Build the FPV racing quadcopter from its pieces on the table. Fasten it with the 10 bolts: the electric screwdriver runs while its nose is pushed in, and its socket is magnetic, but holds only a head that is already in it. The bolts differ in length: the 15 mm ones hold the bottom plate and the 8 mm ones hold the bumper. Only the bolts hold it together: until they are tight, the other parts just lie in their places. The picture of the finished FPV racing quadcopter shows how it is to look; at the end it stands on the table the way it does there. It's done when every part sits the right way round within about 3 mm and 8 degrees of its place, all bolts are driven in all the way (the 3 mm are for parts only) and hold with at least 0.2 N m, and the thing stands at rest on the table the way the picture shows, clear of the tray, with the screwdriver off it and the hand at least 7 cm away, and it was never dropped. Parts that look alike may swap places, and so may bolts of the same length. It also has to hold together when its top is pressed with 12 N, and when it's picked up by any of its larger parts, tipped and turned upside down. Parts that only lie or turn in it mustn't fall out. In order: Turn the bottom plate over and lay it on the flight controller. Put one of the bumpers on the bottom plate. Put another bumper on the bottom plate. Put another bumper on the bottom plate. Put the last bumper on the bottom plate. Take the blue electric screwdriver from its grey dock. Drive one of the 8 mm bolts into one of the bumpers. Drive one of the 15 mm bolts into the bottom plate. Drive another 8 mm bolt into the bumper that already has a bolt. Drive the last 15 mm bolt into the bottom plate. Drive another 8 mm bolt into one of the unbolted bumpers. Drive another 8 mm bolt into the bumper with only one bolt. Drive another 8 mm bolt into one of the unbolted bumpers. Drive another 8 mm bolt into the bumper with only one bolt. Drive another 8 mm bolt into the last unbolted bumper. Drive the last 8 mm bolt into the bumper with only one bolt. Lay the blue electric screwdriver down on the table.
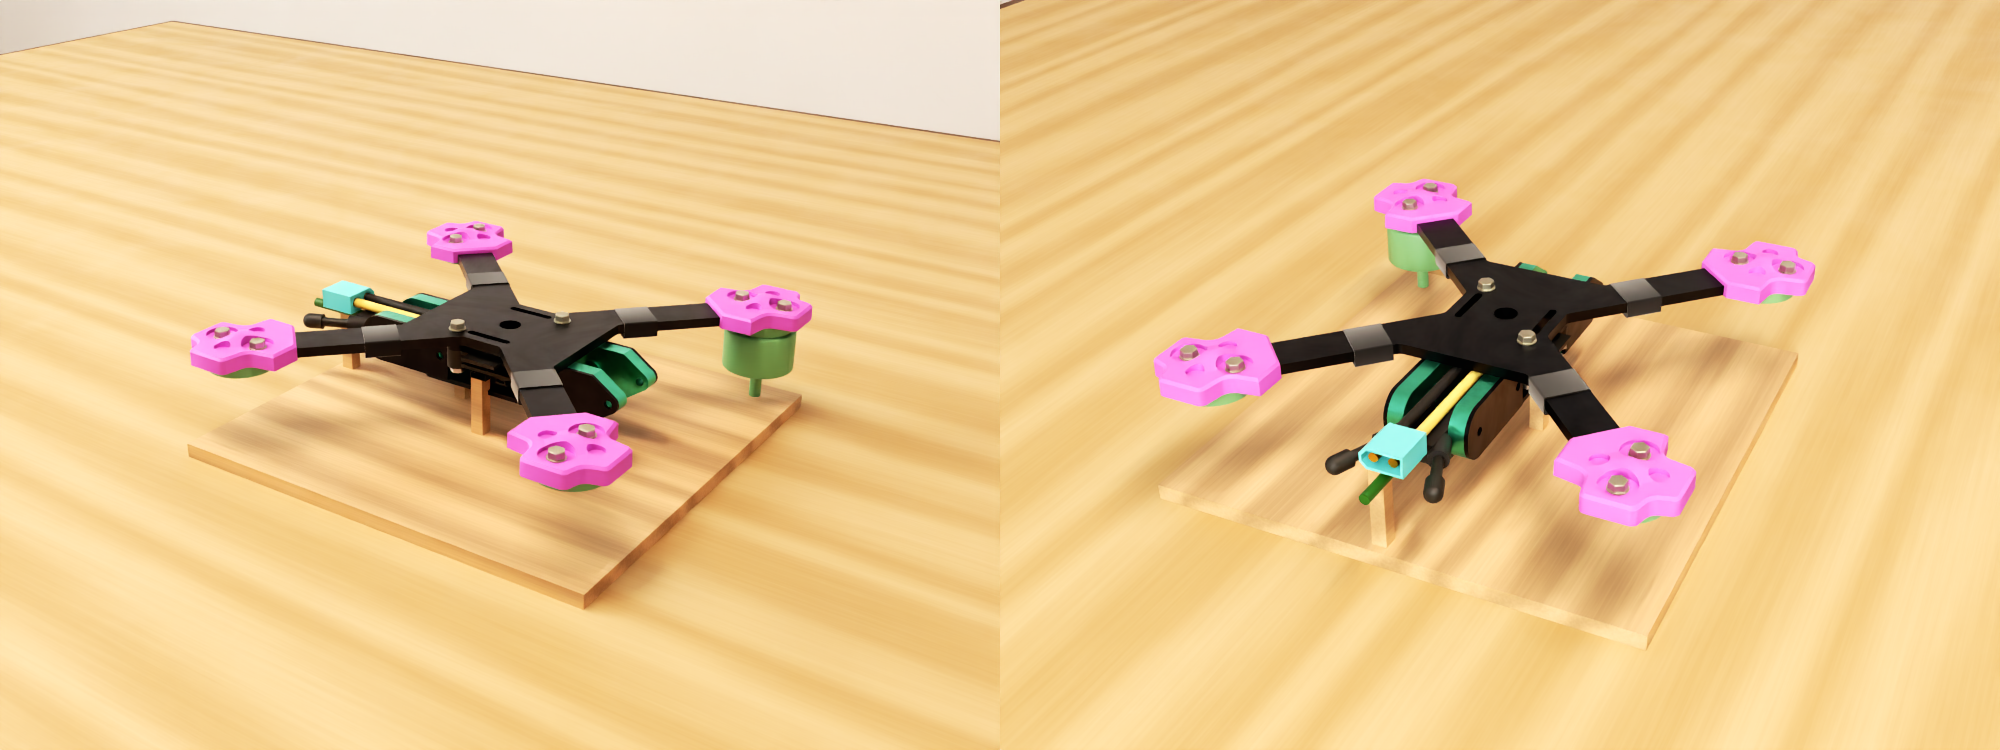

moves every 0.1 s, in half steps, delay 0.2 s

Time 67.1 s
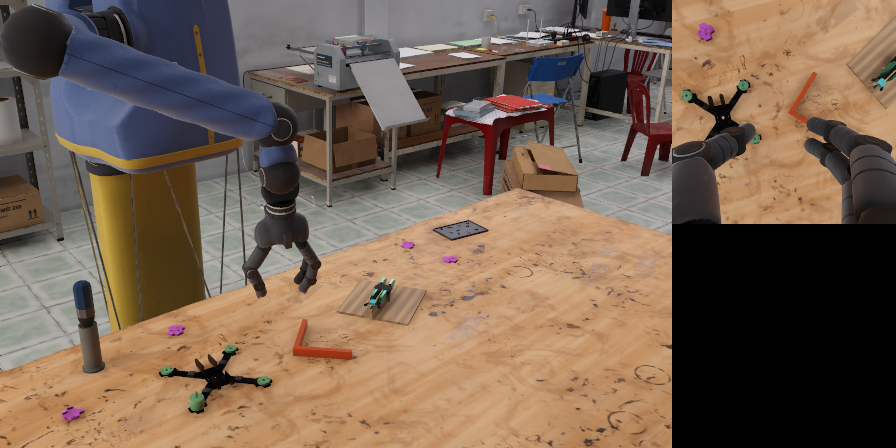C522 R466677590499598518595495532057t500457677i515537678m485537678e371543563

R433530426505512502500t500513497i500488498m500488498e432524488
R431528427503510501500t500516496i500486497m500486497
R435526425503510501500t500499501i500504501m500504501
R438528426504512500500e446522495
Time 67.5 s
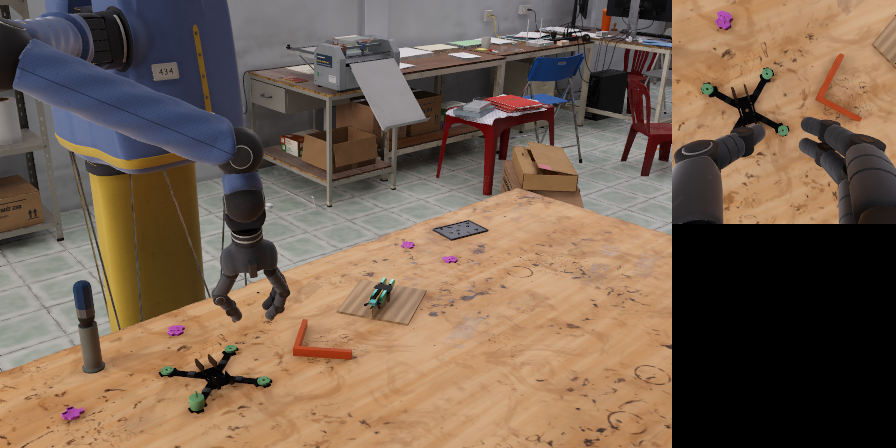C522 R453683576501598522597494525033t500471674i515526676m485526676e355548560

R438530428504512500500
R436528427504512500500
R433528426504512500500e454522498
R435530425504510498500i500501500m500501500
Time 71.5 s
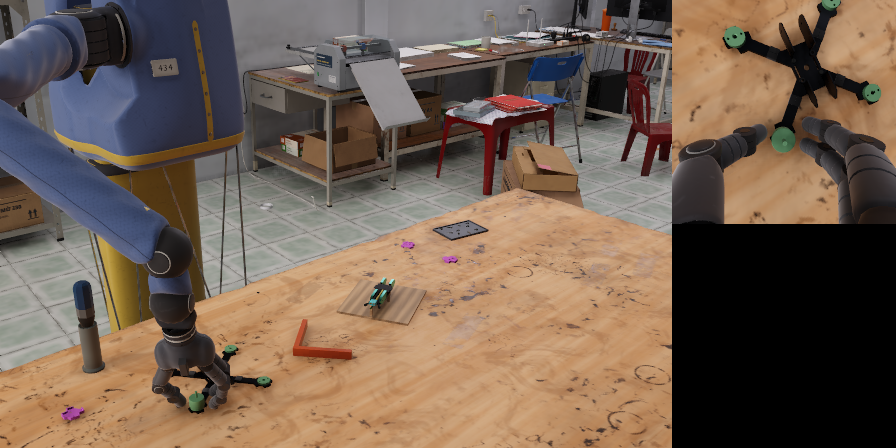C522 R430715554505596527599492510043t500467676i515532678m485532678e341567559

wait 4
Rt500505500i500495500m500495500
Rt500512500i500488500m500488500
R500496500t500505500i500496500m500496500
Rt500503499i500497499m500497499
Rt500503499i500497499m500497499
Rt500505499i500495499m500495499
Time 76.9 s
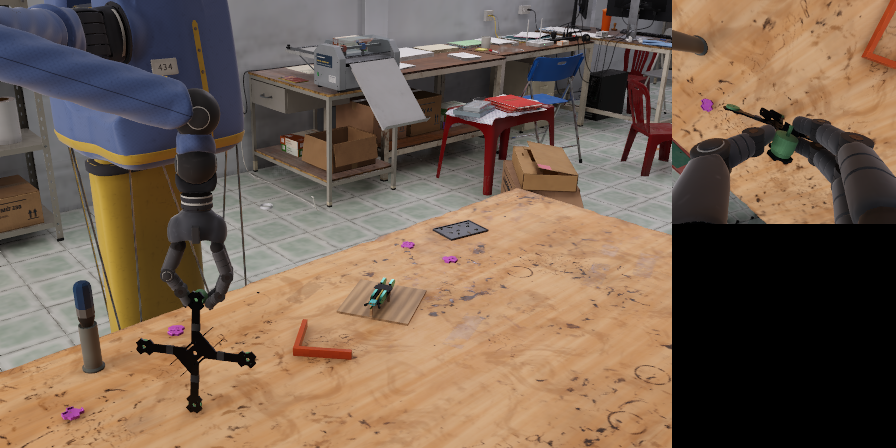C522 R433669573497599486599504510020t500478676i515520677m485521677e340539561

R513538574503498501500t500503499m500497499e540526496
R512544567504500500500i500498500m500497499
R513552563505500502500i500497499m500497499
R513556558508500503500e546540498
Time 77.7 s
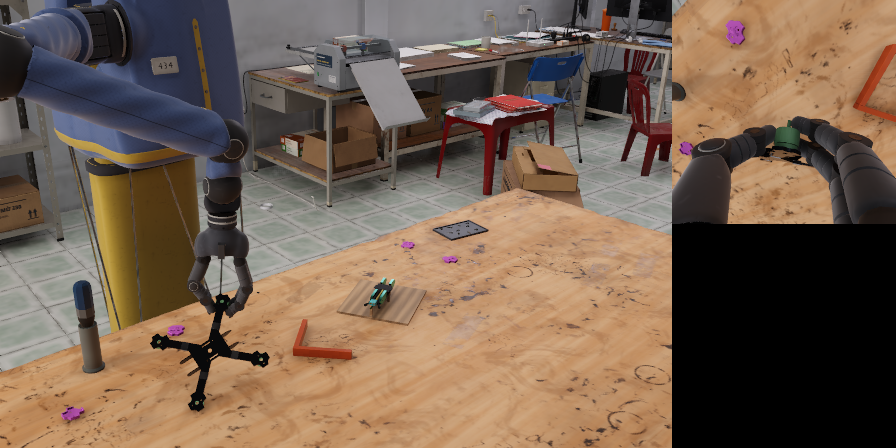C522 R439692599492600494599508511016t500480676i515519677m485518677e361553560

R506566530507502505500i500497500m500498500e529566504
R504568527507500505500
R501558521504500505500m500499500
R502542514502500504500t500501500i500498499
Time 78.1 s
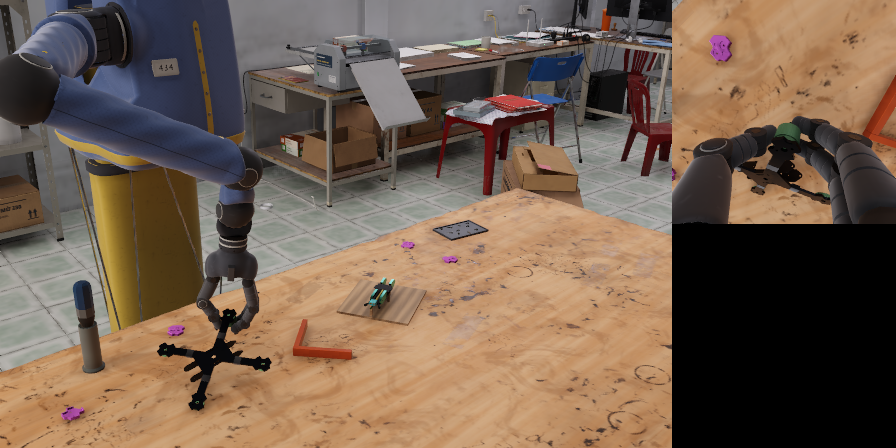C522 R440705604488599499599512510015t500481676i515519678m485517677e368566561

R501534511t500500501m500501500
R500526504i500499500m500501501
R500518504
R498514505
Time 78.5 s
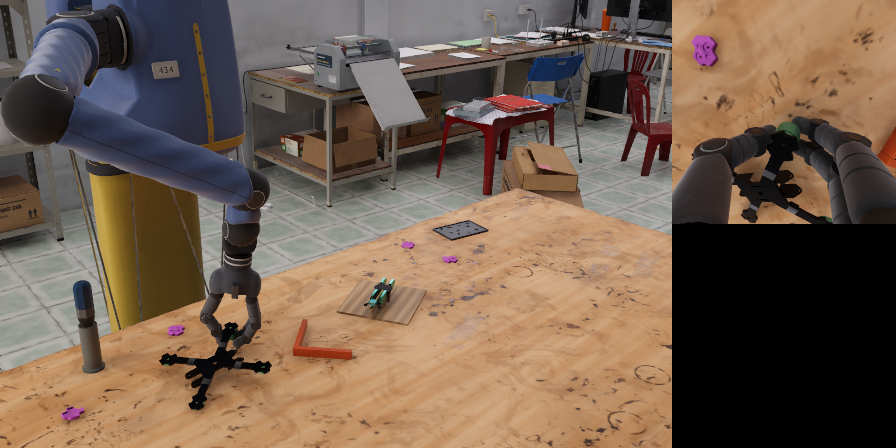C522 R440713606486599500598514511015t500480677i515519678m485517677e372572562

Ri500499500
R499500503
hold
hold
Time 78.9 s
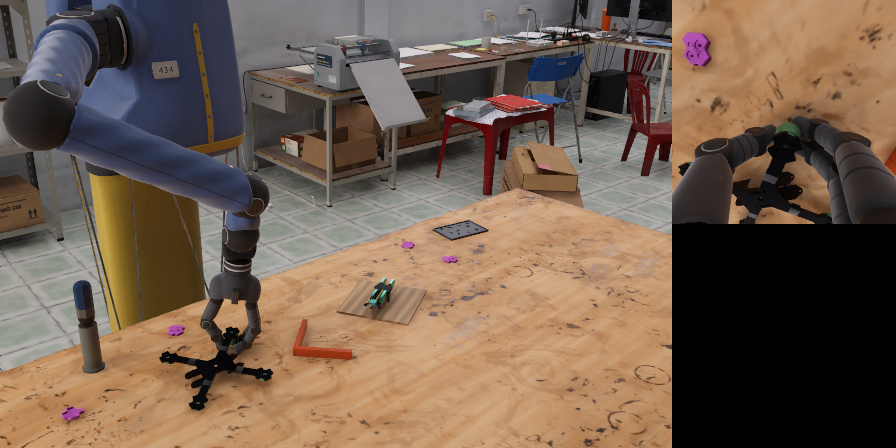C522 R440715606486599500598514511016t500480677i515519678m485518678e372573562

hold
R501498502t500499500i500500499m500501500
Rt500497500i500502500m500503500
Rt500496500i500504500m500504500
Rt500496500m500504500
hold
Rt500499500m500501500
Rt500497500i500504499m500504500
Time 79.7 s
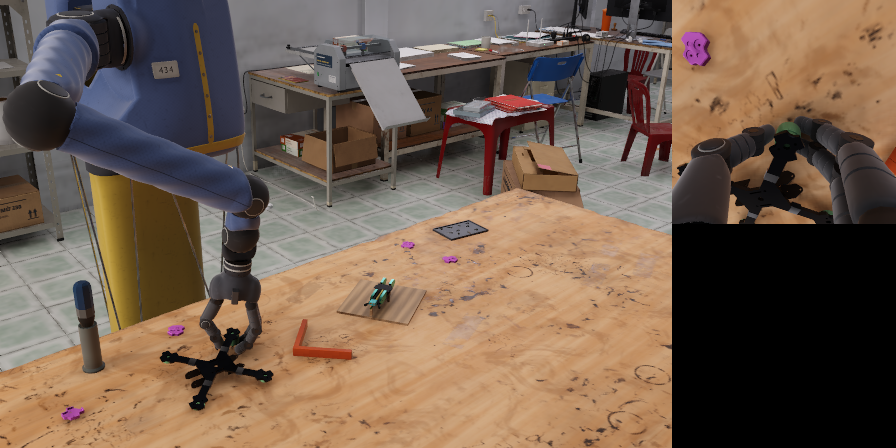C522 R440716606486599500598514511025t500476677i515523679m485523678e372573562

Ri500504499
Ri500504499
Ri500502500m500501500
Rt500491500i500510500m500508500
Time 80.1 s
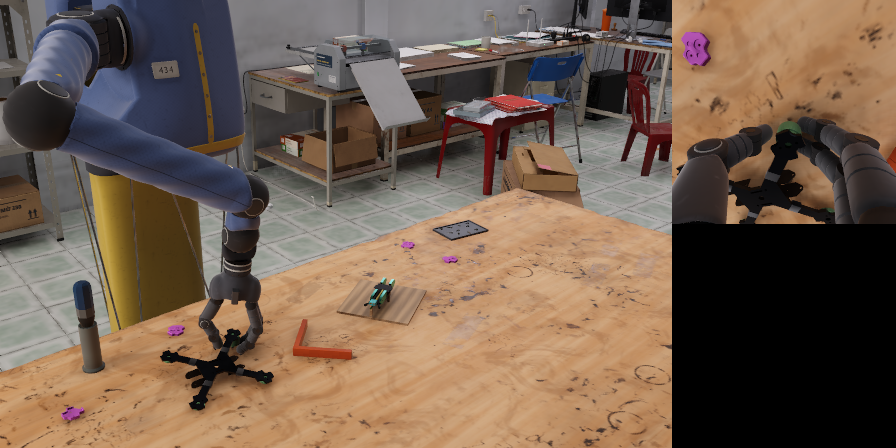C522 R440716606486599500598514511032t500473677i515528678m485526678e372573562

Rt500489500m500510500
Ri500507500m500509500
Ri500502500
Rm500504500
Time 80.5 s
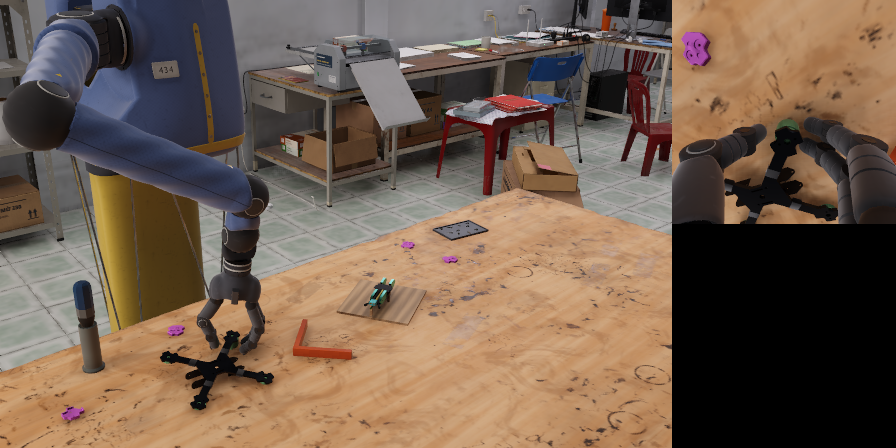C522 R440715606486599500598514511050t500463677i515537678m485534678e372573562

hold
Rm500503500
hold
hold
Rm500502501
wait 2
R499494503
R499478503
R499460503t500497500i500503500m500504500
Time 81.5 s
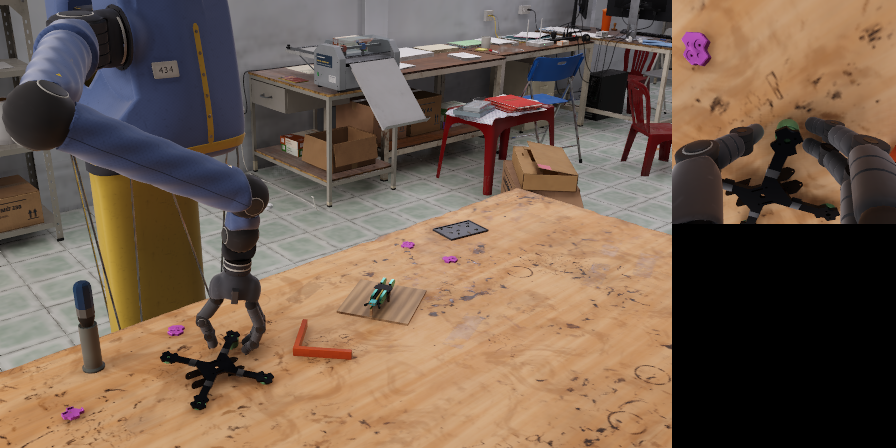C522 R440715606486599500598514511053t500462677i515537678m485538678e371573562

R501444497498502501500m500502500
R499440489498504501500
R498456483499512503500e485472496
R497478479499524503500
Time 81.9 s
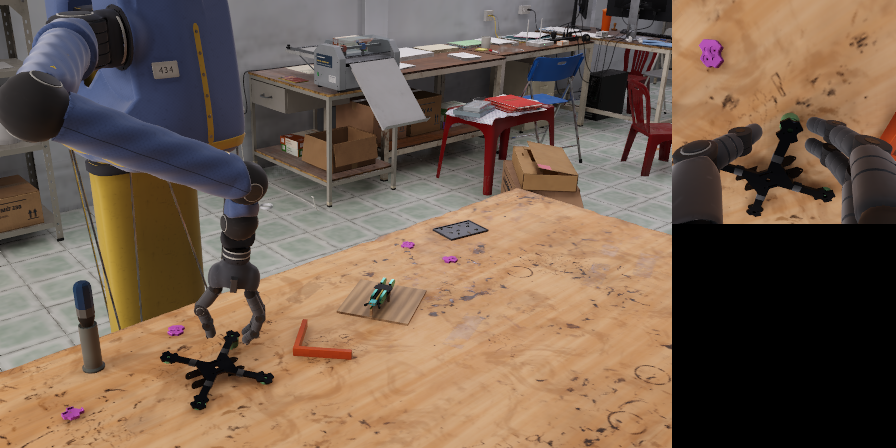C522 R440705605486599499599514509058t500460677i515539678m485540678e369567561

R497490470499536503500
R495492462499544503500
R494492454499552503500e469502495
R494494454497556504500
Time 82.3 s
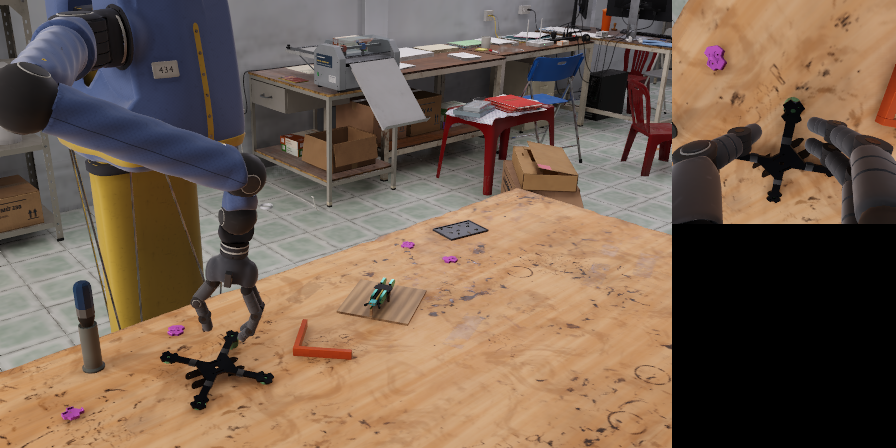C522 R439702598485599502598516485058t500459677i515539678m485540678e364566560

R495494453497556504500
R497494453499554503500
R497496453499554503500e474510497
R498498454500554504500
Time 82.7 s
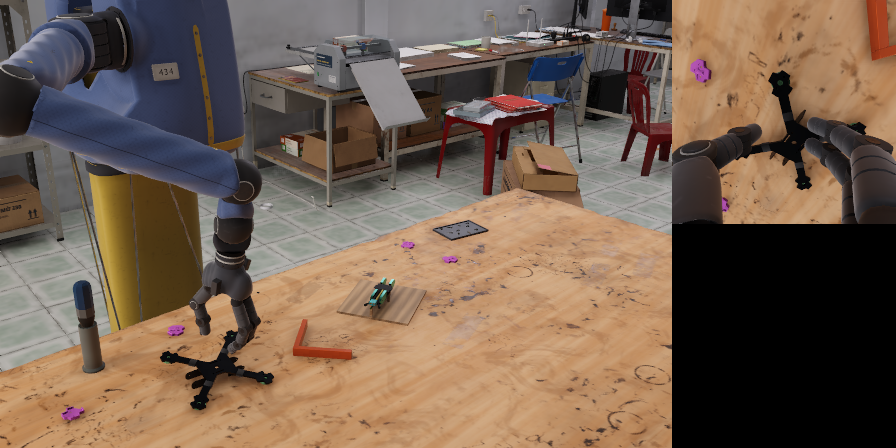C522 R438701588484598507583518447058t500459677i515539678m485540678e358567559

R499502461499546503500
R499504470499536503500
R500504478499528503500
R500504487500520500500
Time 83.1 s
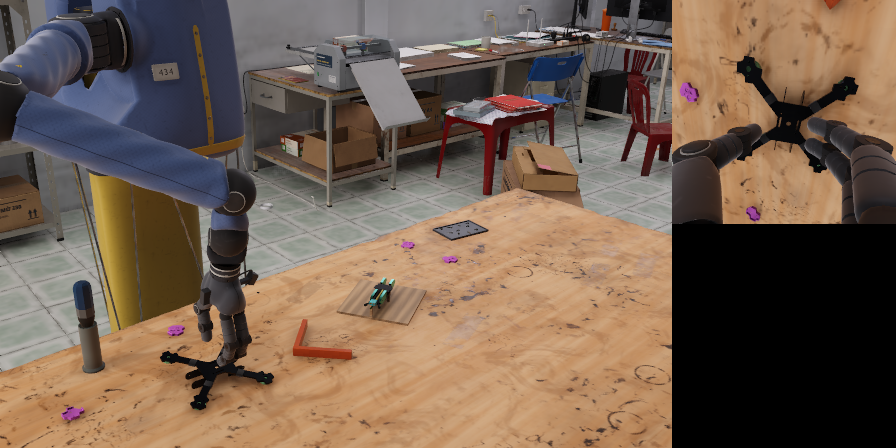C522 R437702579485598513560520423058t500459677i515539678m485540678e354569559

R499502494500510500500
hold
hold
R500498504
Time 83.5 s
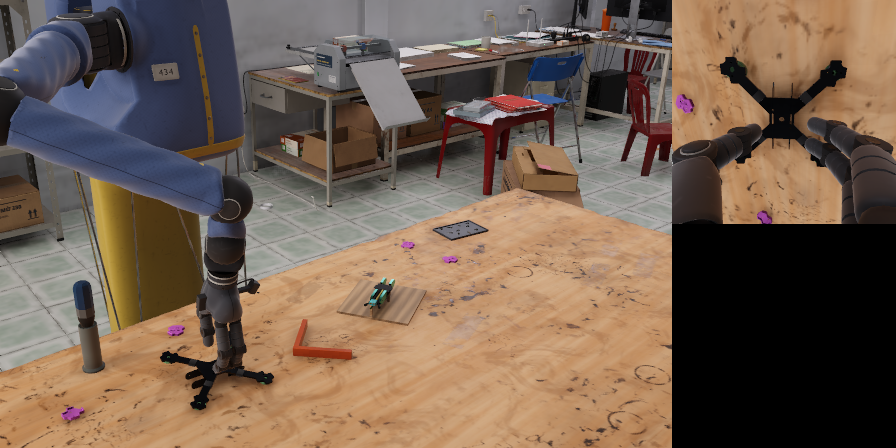C522 R437703577485598515553520417058t500459677i515539678m485540678e353571559

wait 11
R499498503
R501512506497498499500
R500528509496496497500
R499536512
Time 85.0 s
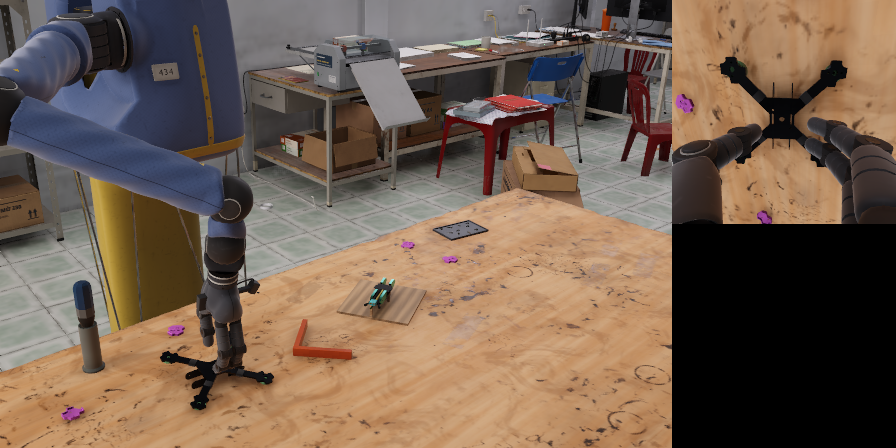C522 R437703577485598514553520417058t500459677i515539678m485540678e353571559

R500532509499498498500
R501526506499498498500
R498520505
R497512504
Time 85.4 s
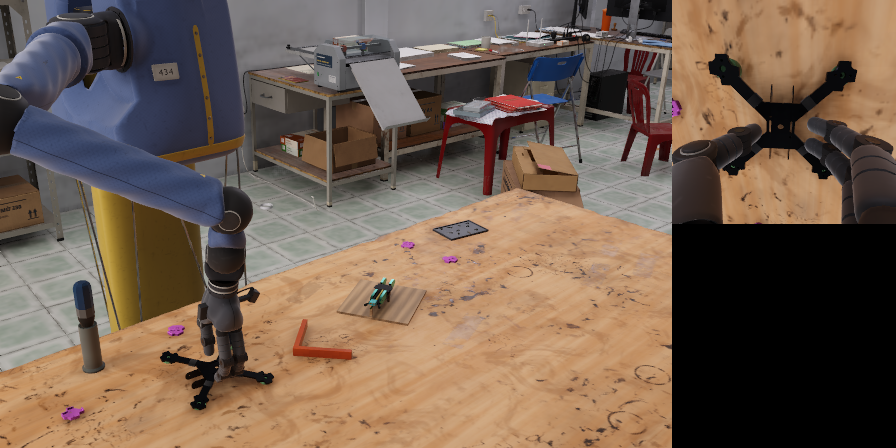C522 R437711579486598513555519419058t500459677i515539678m485540678e354576560

R499508503
R499504503
hold
R501498502t500504500i500497501m500496500
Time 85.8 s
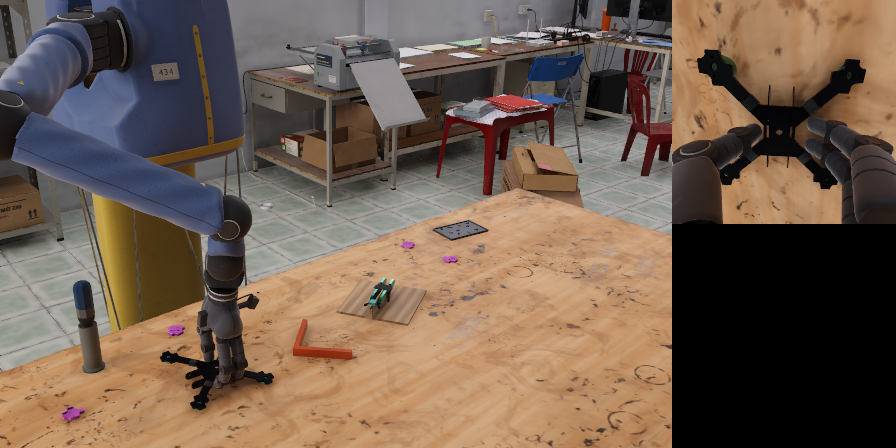C522 R437714579486598513555518419058t500459677i515539678m485540678e354578560

Rt500512500i500489501m500488500
Rt500513500i500488500m500487500
Rt500501499i500500499m500499499
Rt500503498i500499498m500498498
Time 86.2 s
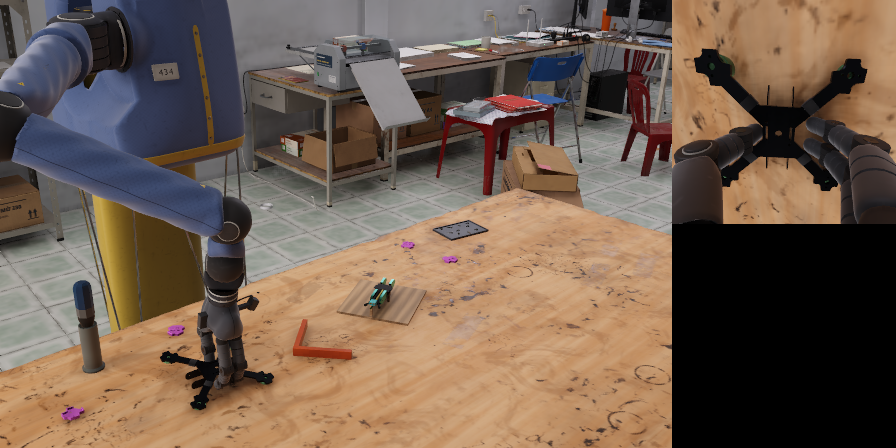C522 R437714579487598513555518419047t500464678i515533679m485534679e354578560

Rt500508497i500496498m500495498
Rt500510497i500494498m500493498
hold
Rt500510498i500493499m500492498
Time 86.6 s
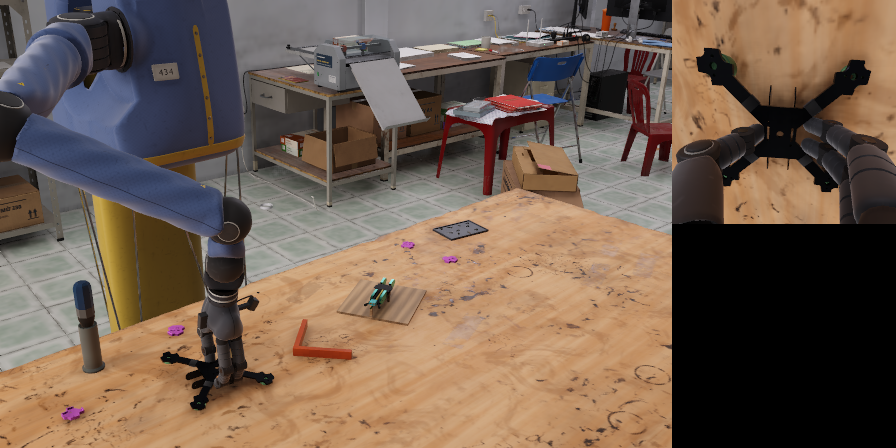C522 R437715579486598513555518419047t500465676i515534678m485534678e354578560

R499496503
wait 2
R502494504
R502488504
R505480506e506488499
R506470508
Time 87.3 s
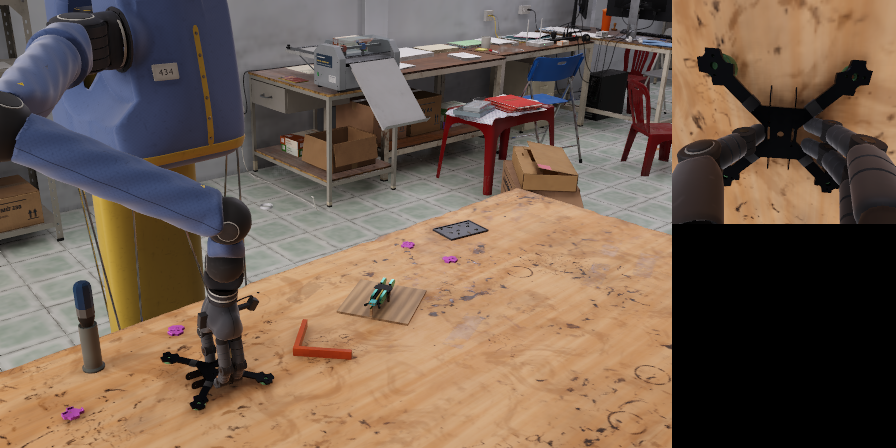C522 R437714579487598513555518419046t500465676i515534678m485534678e354577560

R510460511
R511450514498498501500
R517442521498494501500
R534430533497490499500e531452500
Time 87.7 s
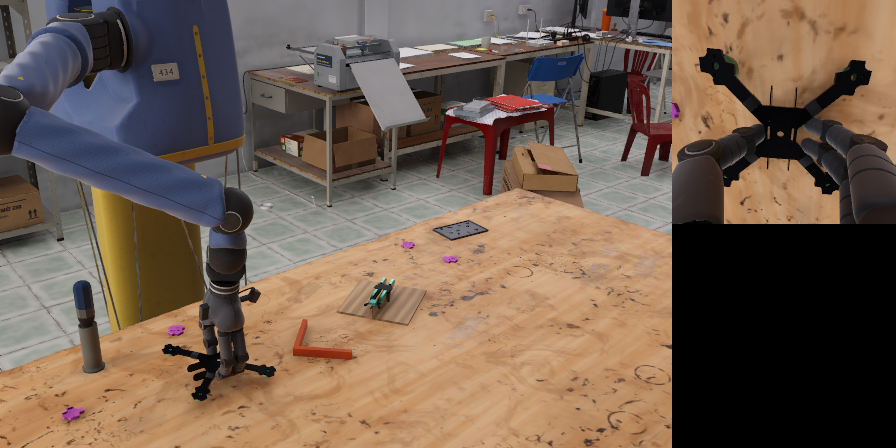C522 R438708580487598512555518419046t500465676i515534678m485534678e354573559

R547430546497488499500e555432504
R560440560497488499500e568444507
R565456566499488498500
R571476568499486498500e578492514
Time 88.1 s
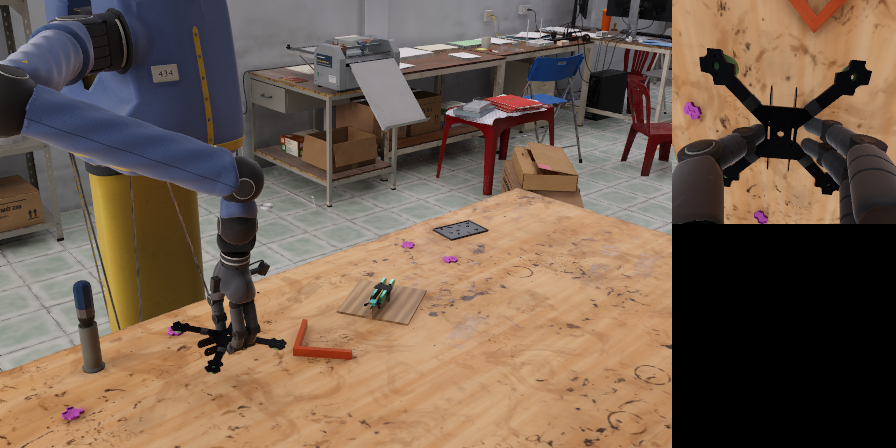C522 R448694589487599508562515423046t500465676i515534678m485534678e364562560

R570492571499486498500
R573494574499488498500
R573494574498488496500e586506523
R574498571496488497500
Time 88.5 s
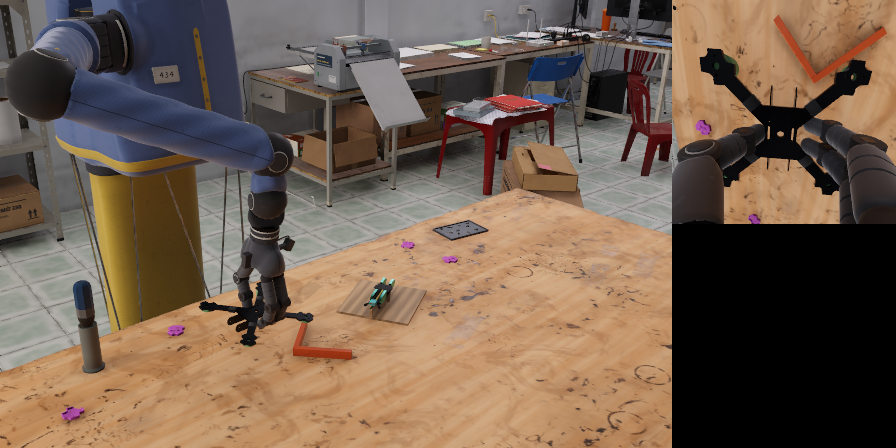C522 R461691601487599506569513429046t500465676i515534678m485534678e381561564

R577500567496486497500
R577504567498486496500e585512534
R579496566498488496500
R577494567498488496500
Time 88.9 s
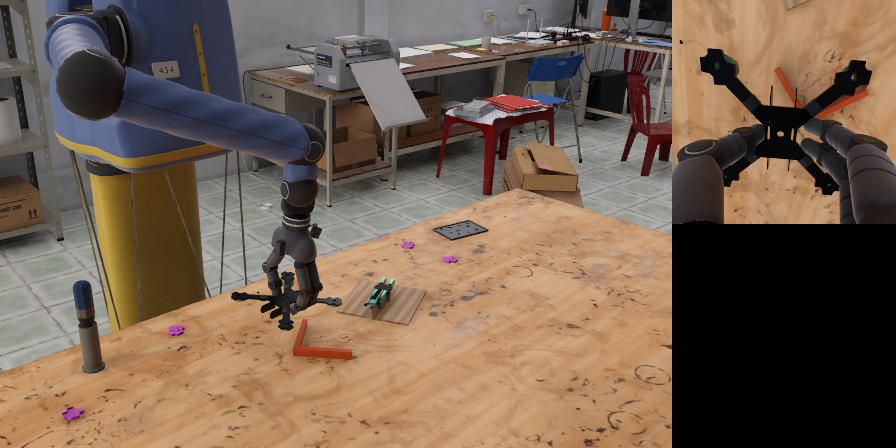C522 R477692616488599503576511435046t500465676i515534678m485534678e401562570

R573498569498488496500e578506542
R574492566497486495500
R574492566497486495500
R569498569498488496500e572508548
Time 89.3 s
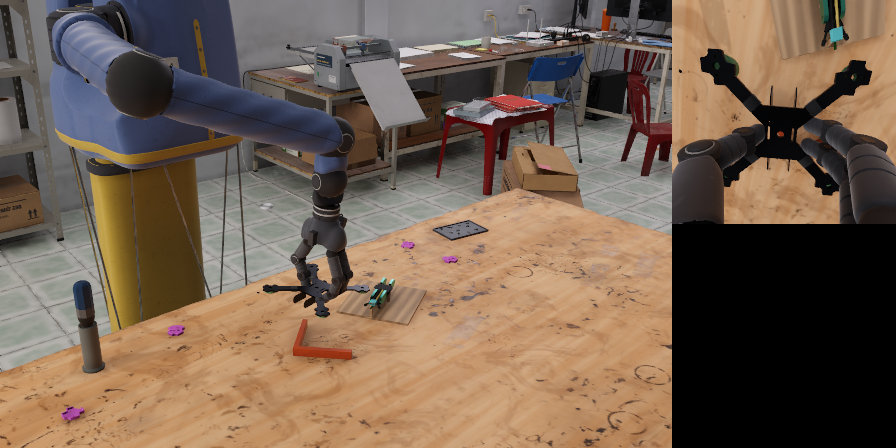C522 R496691630491600501582508443046t500466676i515534678m485534678e418562579

R571492568498488496500
R573492569497486495500
R576492570497486495500e571502559
R575500568498488496500
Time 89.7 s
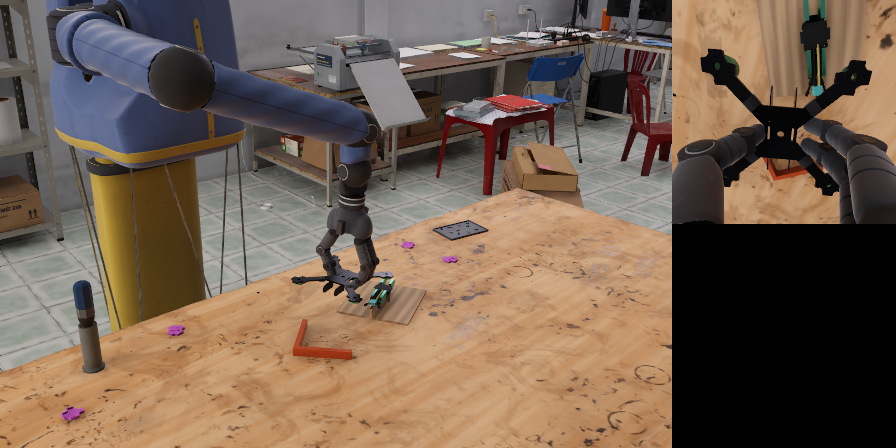C522 R509691643492600499587506450046t500466676i515534678m485534678e434563590

R574502566498488496500m500493499
R567506565497488495500e561510562
R555510558497488495500
R532528538498490496500
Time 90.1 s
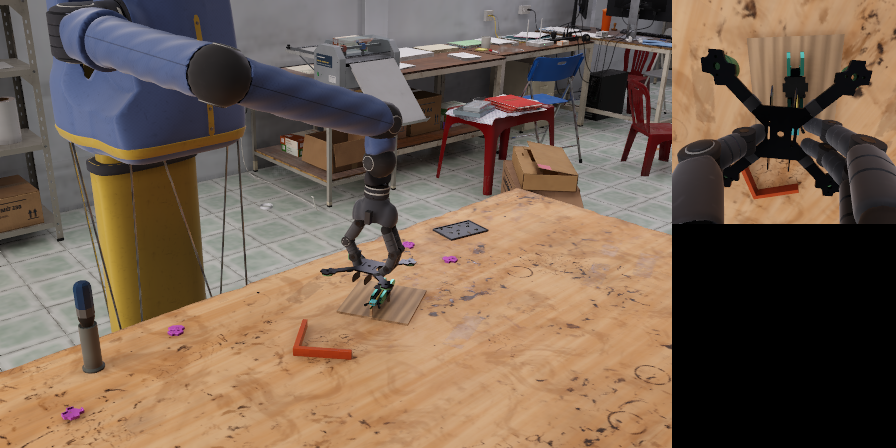C522 R525691656495600497591504459046t500466676i515534678m485534678e448564604

R514540520
R503538507501498497500
R499526503
R497510499
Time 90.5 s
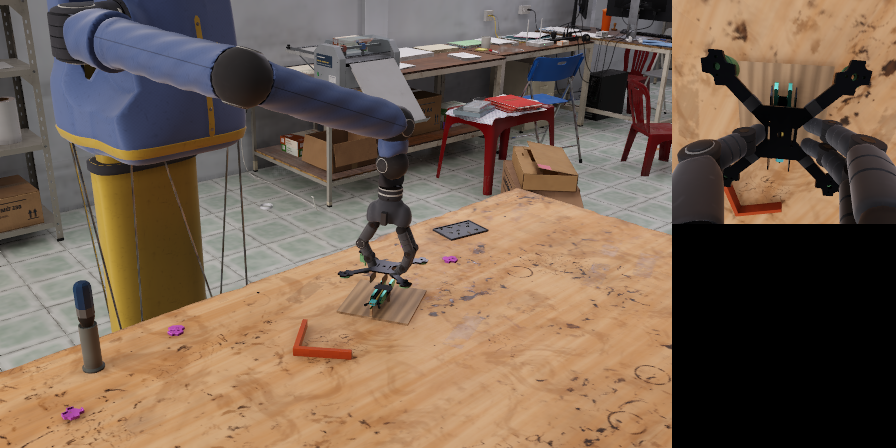C522 R531698663496600496593502464046t500466676i515534678m485534678e453569610

hold
hold
hold
hold
